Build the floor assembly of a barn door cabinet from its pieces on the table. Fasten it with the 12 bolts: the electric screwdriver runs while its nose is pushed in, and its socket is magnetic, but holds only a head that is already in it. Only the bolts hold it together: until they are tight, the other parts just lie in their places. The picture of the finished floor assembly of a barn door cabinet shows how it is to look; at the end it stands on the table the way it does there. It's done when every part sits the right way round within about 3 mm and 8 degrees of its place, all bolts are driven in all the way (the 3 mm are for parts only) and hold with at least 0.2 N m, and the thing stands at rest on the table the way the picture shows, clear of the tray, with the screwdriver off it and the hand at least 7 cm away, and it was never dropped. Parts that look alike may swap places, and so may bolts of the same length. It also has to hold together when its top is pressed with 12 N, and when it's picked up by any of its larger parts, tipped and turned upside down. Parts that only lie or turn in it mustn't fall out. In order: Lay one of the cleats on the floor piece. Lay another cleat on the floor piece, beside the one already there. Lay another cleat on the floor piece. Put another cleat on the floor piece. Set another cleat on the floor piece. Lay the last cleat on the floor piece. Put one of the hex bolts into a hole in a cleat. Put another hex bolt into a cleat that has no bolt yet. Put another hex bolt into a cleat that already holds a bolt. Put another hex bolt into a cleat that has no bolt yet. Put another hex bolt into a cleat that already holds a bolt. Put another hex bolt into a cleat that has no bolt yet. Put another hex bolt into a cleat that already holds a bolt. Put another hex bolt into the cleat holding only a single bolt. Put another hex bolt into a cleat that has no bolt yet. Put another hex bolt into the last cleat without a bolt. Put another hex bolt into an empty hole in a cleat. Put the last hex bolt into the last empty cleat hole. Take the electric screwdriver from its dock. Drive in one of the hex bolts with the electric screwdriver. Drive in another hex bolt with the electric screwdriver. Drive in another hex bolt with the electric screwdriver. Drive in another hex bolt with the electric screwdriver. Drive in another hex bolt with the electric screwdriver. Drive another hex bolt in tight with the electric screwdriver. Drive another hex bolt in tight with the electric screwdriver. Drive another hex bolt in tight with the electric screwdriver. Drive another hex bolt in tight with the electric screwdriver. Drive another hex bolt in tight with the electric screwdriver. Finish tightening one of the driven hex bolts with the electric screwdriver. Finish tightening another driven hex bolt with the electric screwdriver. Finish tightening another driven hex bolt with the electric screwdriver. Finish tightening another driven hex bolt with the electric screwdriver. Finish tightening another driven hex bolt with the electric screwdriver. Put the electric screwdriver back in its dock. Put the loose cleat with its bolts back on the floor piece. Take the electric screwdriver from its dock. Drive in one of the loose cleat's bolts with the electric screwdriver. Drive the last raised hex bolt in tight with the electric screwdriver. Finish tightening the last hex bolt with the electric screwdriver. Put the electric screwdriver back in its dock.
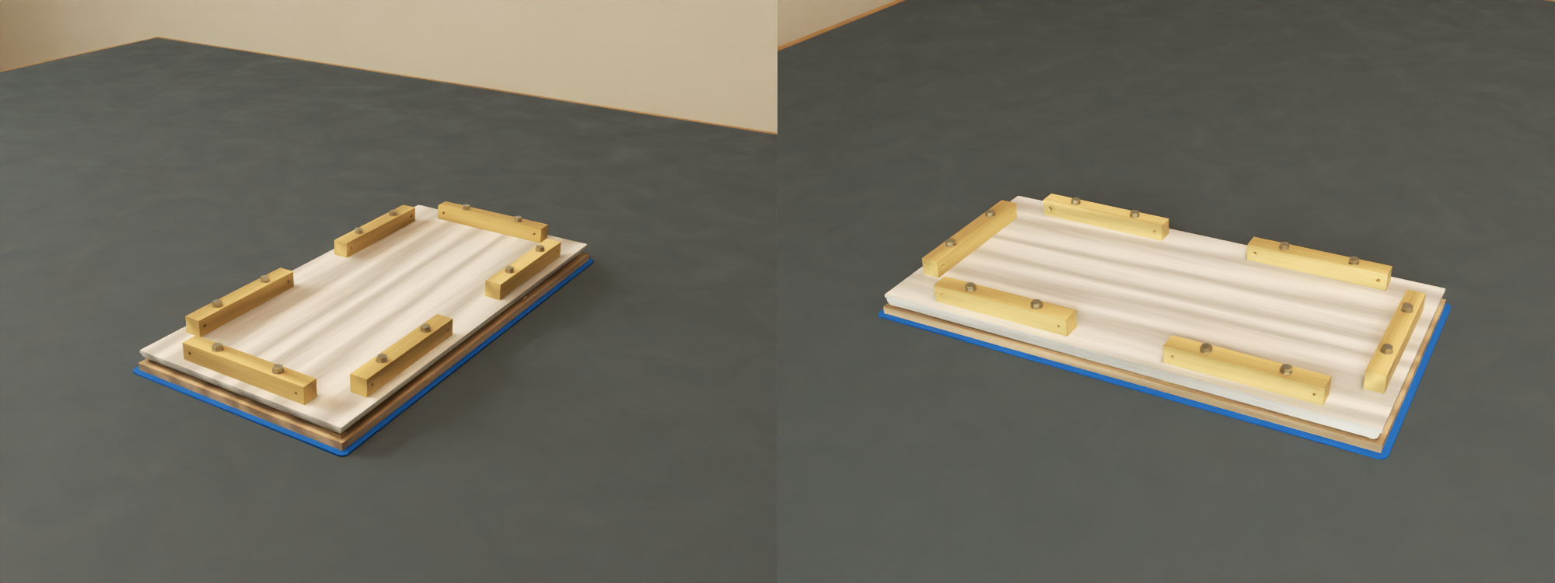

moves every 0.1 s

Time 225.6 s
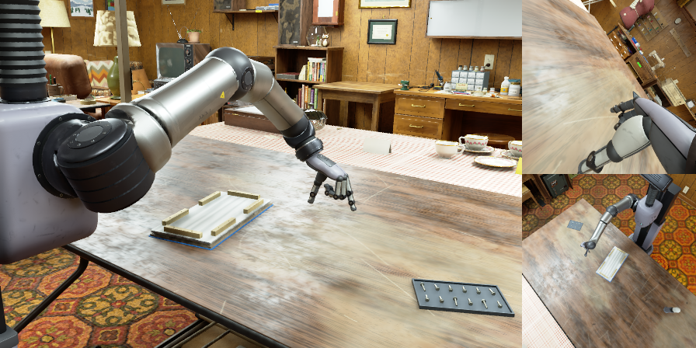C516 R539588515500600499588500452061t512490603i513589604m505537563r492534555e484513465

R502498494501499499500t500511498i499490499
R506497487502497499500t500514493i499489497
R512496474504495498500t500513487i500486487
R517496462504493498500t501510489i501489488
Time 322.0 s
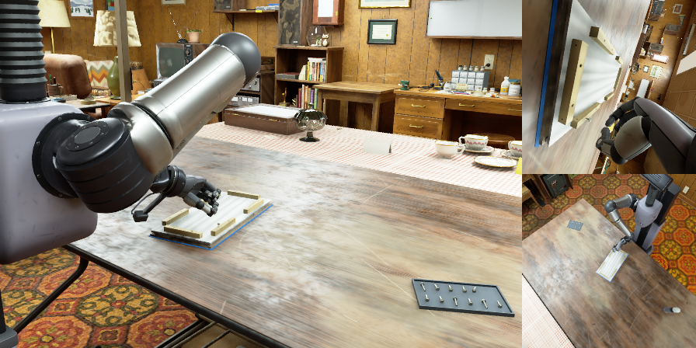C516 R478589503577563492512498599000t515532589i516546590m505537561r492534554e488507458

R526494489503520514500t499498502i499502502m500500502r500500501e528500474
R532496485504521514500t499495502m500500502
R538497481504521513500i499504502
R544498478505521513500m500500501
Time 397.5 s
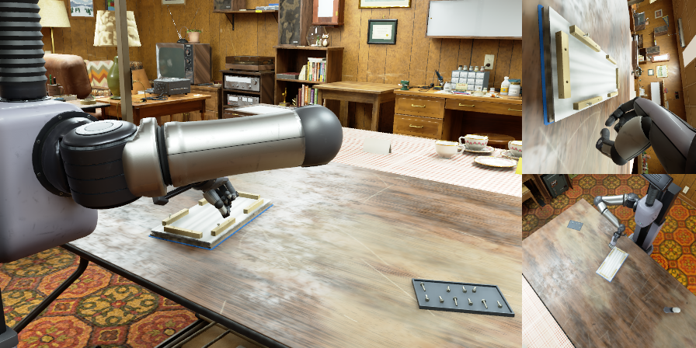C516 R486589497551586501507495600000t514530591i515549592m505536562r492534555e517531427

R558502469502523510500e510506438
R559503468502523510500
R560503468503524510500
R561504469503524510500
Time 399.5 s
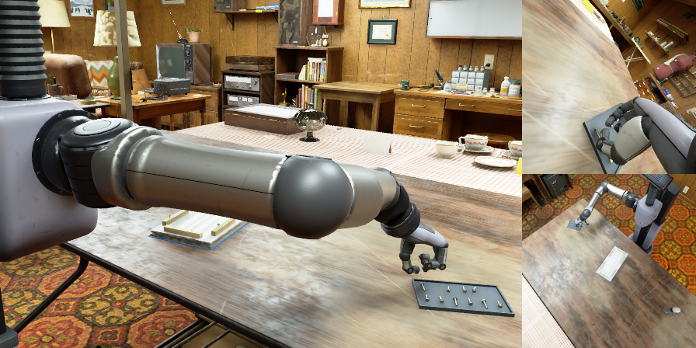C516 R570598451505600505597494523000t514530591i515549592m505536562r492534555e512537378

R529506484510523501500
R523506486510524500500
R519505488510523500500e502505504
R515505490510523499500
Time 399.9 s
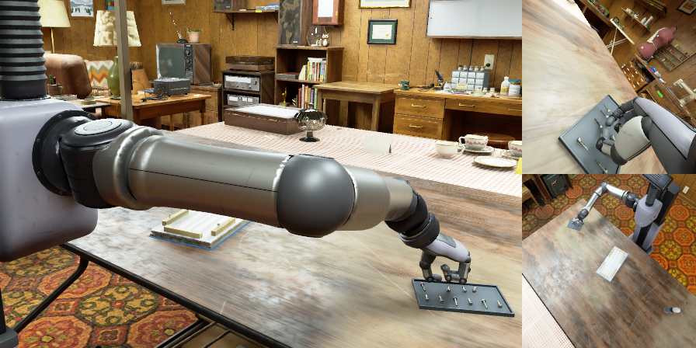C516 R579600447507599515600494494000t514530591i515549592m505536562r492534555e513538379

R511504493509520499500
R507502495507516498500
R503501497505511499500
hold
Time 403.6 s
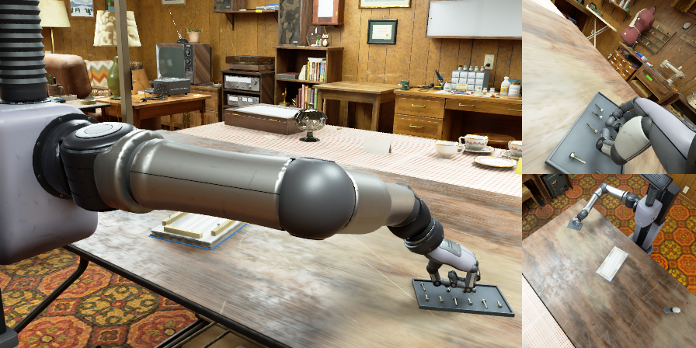C516 R582601445512597522597494476000t514530591i515549592m505536562r492534555e513539380

R499502504499505498500
R498504508499508497500
R498507510498510496500
R498508510499509496500
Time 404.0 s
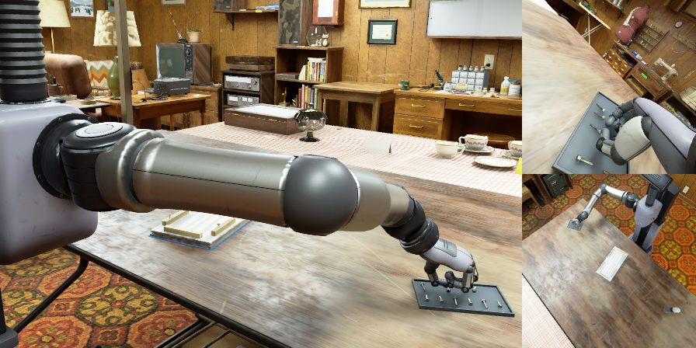C516 R582603447516597520595491469000t514530591i515549592m505536562r492534555e514539383

R499508509499507497500
R499506505
R499504503
R499503501
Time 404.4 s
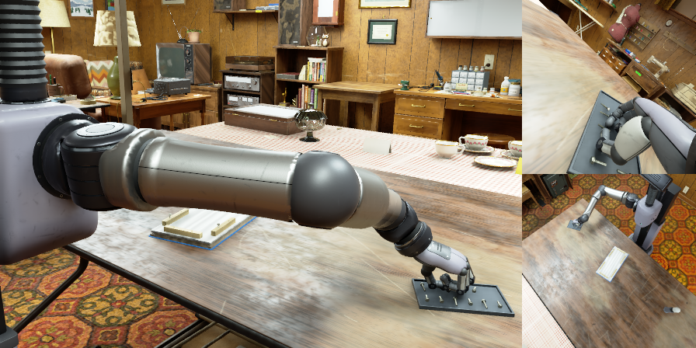C516 R582605449519596518592488463000t514530591i515549592m505536562r492534555e516539387

R499502501
hold
hold
Rt500502501i500498500
Rt500505501i500495500
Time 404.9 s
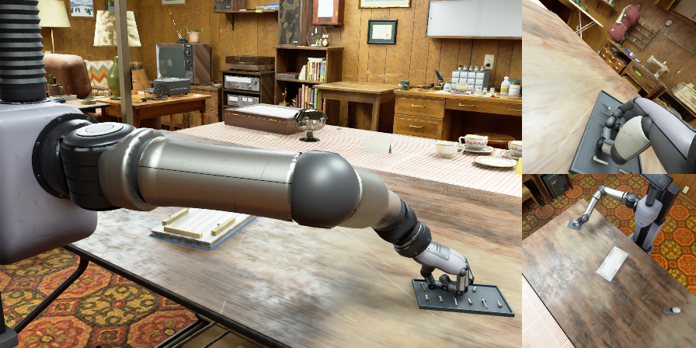C516 R582605449520596518592488463000t514532590i515548592m505536562r492534555e516539388

hold
Rt500504500i501495499
Rt500499500i500499499
Ri500499499m500500499r500500499
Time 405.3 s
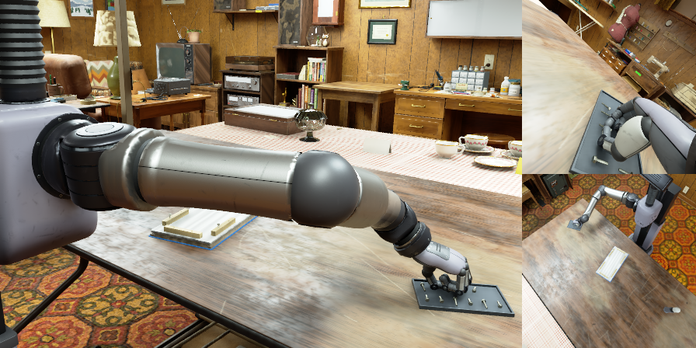C516 R582605449520596518592488463000t514534590i516545592m505536562r492534555e516539388

Rt500500499m500500498r500500498
hold
Rm500500498
Rr500500499
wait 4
R499500500
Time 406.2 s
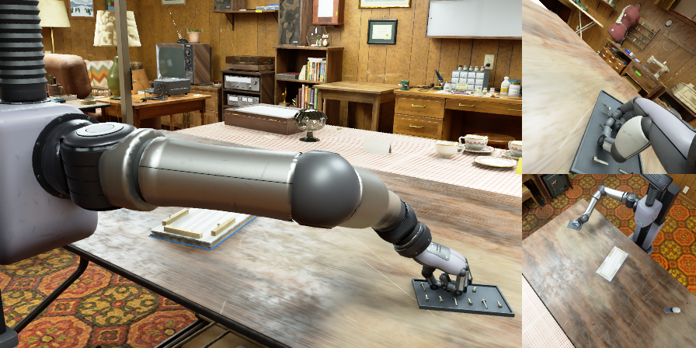C516 R582605449520596518592488463000t515534590i516545591m505536559r492534553e516539388

R499498500499500500500
R498494501497500501500
R495490503494500503500
R490486508489501505500
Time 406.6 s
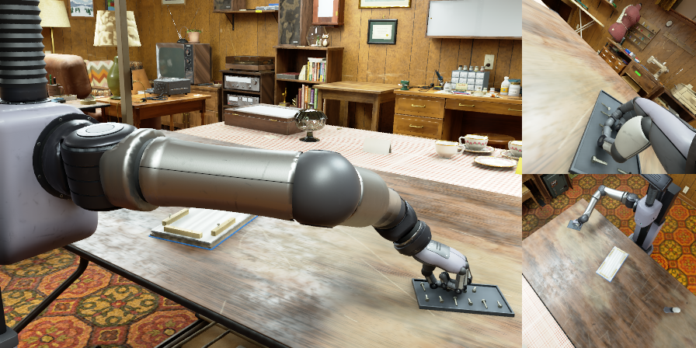C516 R582604449518597516592488463000t514534590i516545591m505536559r492534553e516539388

R484484513484501508500
R475482519480499509500
R465483525479497510500
R457484530479495510500
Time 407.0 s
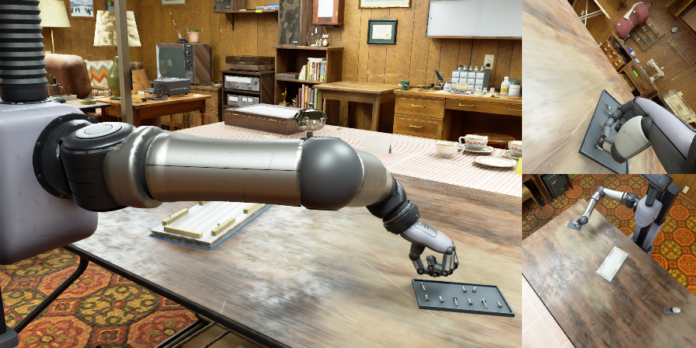C516 R575600453510599498593490466000t514534590i516545591m505536559r492534553e518536396

R451486533480493509500
R449488535481490508500
R448490536482487507500e501493536
R449491536484485506500
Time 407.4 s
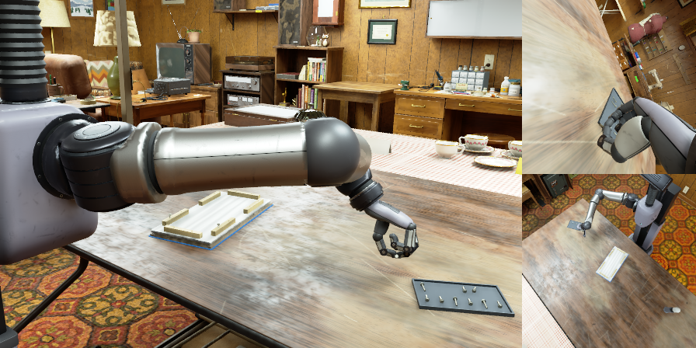C516 R562596462502598480596492475000t514534590i516545591m505536559r492534553e519532407

R448492535485483504500
R449492534487481503500
R450492532487479502500
R452493530489478502500
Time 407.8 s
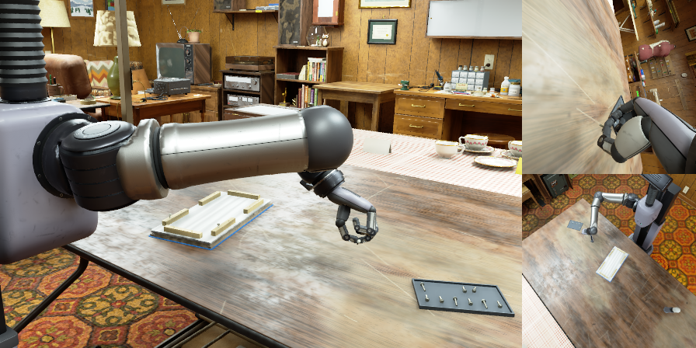C516 R544594474504593464600495497000t514534590i516545591m505536559r492534553e518530417

R454495528489477501500e495495526
R456496527491477501500
R457497526491476500500
R459498526492476499500
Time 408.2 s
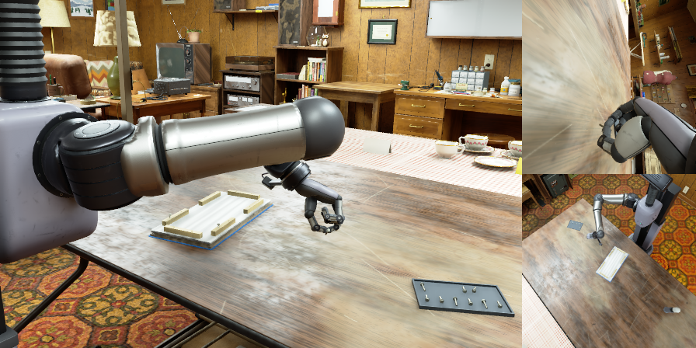C516 R531592482513589456597497522000t514534590i516545591m505536559r492534553e517528425

R462498525493475499500
R464498523494475498500t501501500
R466497521495475498500
R467498520495475498500e494497515
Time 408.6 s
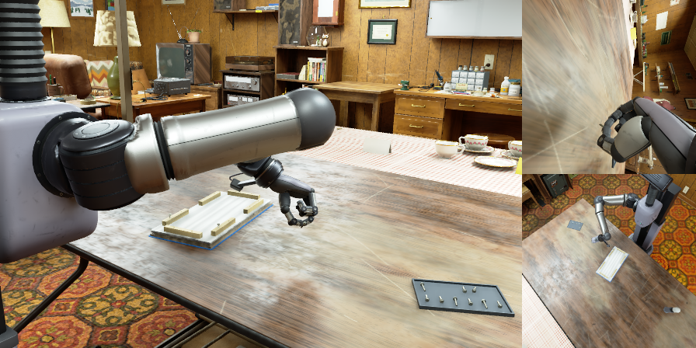C516 R520592489527585455588497548000t515534590i516545591m505536559r492534553e514526432

R468498520495475498500
R470499519495475498500
R471499518496475498500
R473499517497475498500
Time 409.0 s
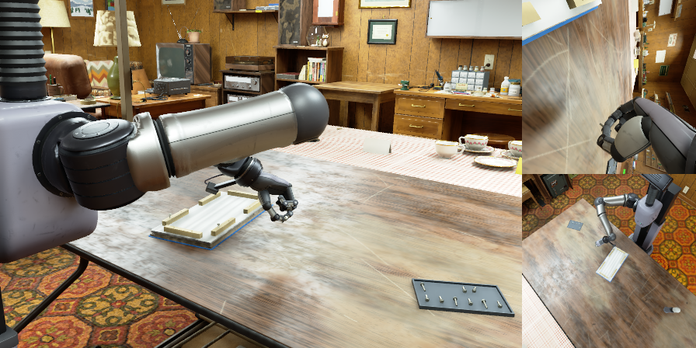C516 R513591495539582459574499567000t515534590i516545591m505536559r492534553e513525436

R475499516497475497500
R476499515497475497500
R476500515498475497500e497498504
R477499515498475497500t500501499
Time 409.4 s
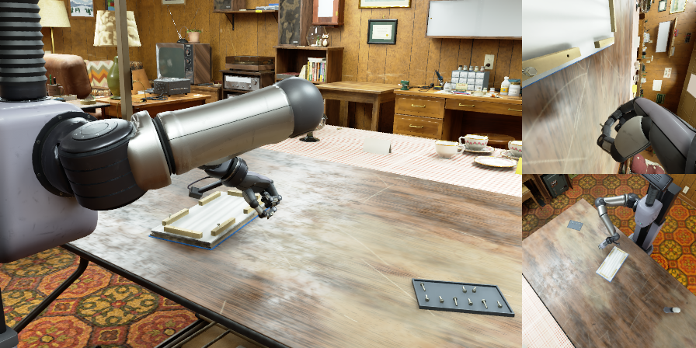C516 R505591501553579470550500586000t515534590i516545591m505536559r492534553e511523439

R478499513498475497500
R479499512498474497500
R481500511499474497500
R482501511499474497500
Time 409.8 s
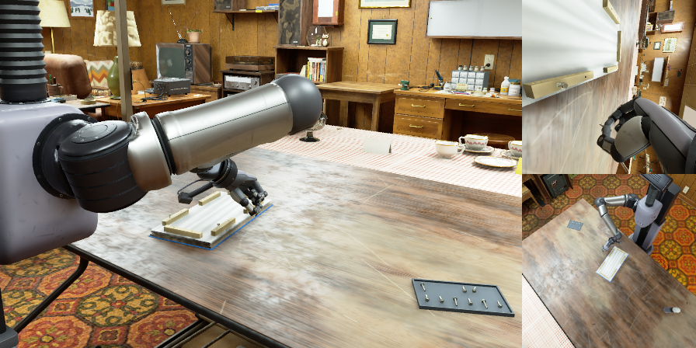C516 R499591505562577484525500597000t515534590i516545591m505536559r492534553e511522439

R483501511499475498500e503499494
R483500511499475498500
R483501510500475498500
R483501509500474497500
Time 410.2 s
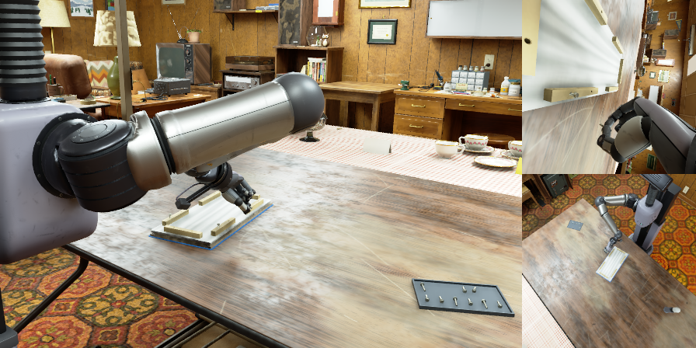C516 R494591510566575501498501600000t515534590i516545591m505536559r492534553e511521437

R484501508500474497500
R486501506500474497500e505500487
R487501505500474498500
R489501505501474498500
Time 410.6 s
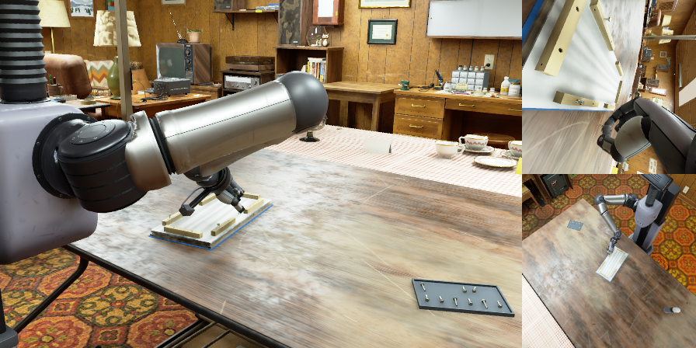C516 R490592512565573519470502595000t515534590i516545591m505536559r492534553e512521434

R489501506501474498500
R490501506501475498500
R490502505501475498500
R492502504501475498500e505502486
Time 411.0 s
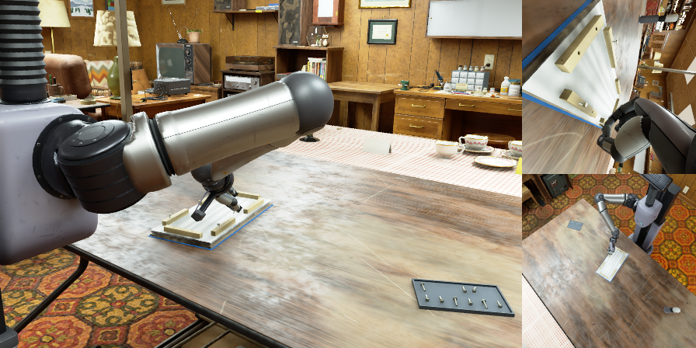C516 R486592515559572537445502584000t515534590i516545591m505536559r492534553e514520430

R493502503501474498500
R495502503501474498500t499501500
R496502503502474498500
R496502502502475498500
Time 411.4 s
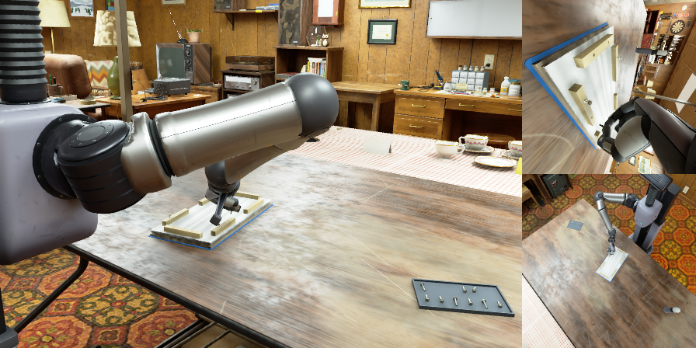C516 R484593517548570553424502565000t514534590i516545591m505536559r492534553e515521426

R496502501502476499500
R496501500501479499500i500499500
R497501500501484499500
R498500500500489499500
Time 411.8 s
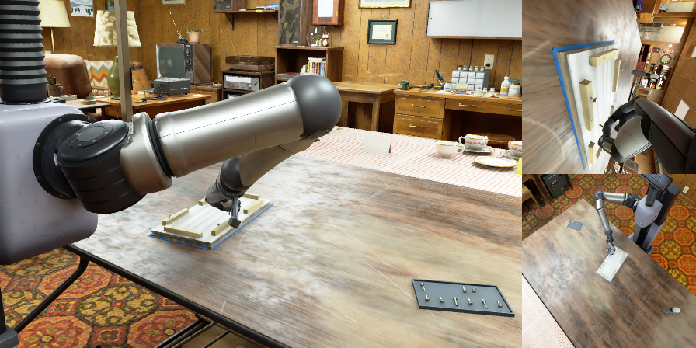C516 R483593517535568564411502546000t514534590i516545592m505536559r492534553e515520424

Rt501501499
hold
hold
hold
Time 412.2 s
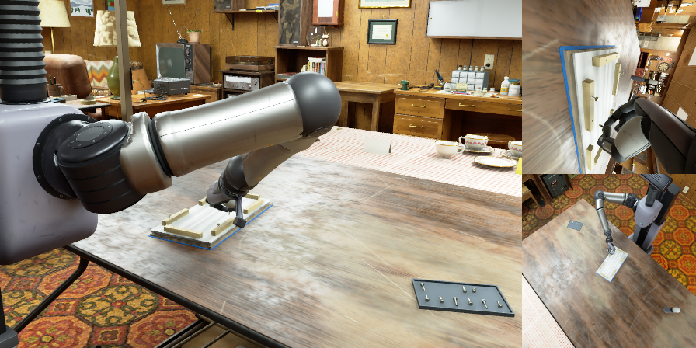C516 R483594517532568566409503541000t515534590i516545592m505536559r492534553e515520424

hold
Rt500501500
hold
hold
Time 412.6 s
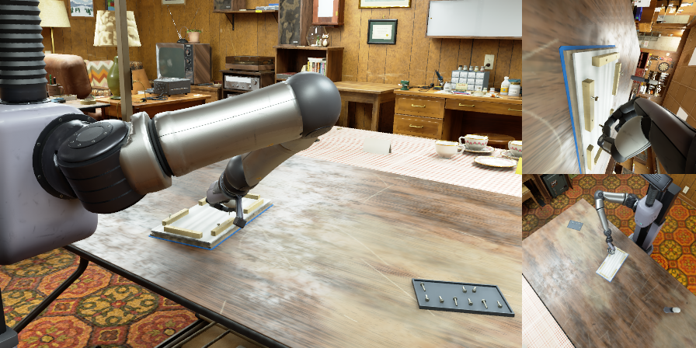C516 R483594517532568566409503541000t515534590i516545592m505536559r492534553e515520424

hold
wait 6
Ri500498499
hold
hold
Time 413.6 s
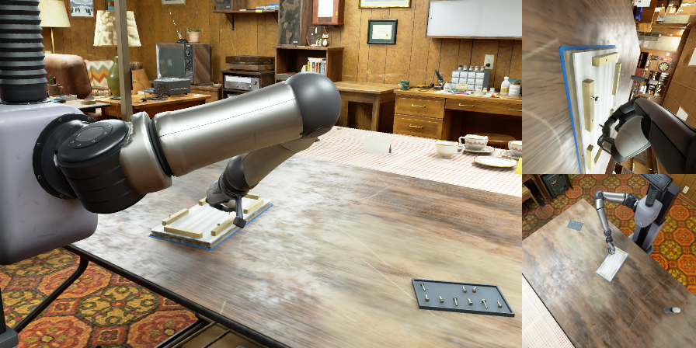C516 R483594517532568566409503541000t515534590i516545592m505536559r492534553e515520424

hold
Ri500499499
hold
hold
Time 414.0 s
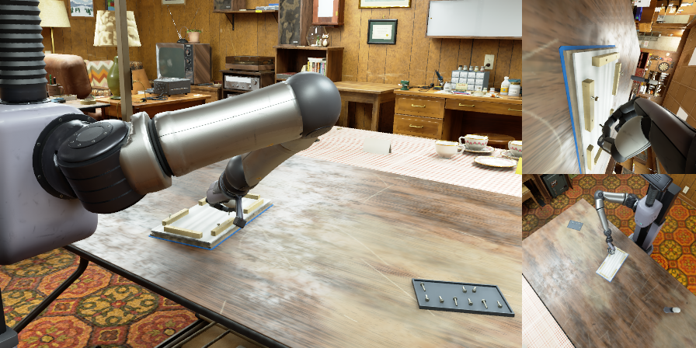C516 R483594517532568566409503541000t515534590i516545592m505536559r492534553e515520424

hold
hold
R498500500504500500500e504510495
R498502499510501499500
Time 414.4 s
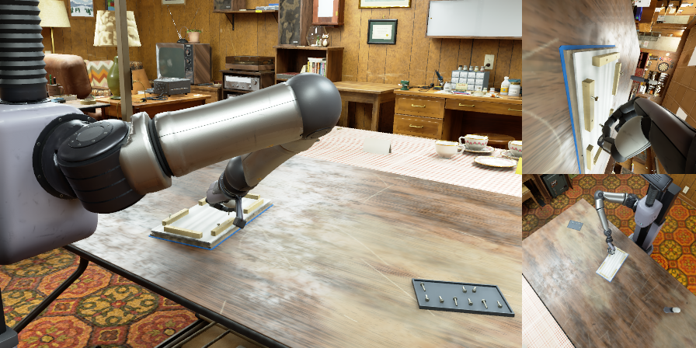C516 R483594517532567567409502541000t515534590i516545592m505536559r492534553e515520424

R497503498516501498500
R498505496520502497500
R499504496522502496500
R500504496521502495500i500499500
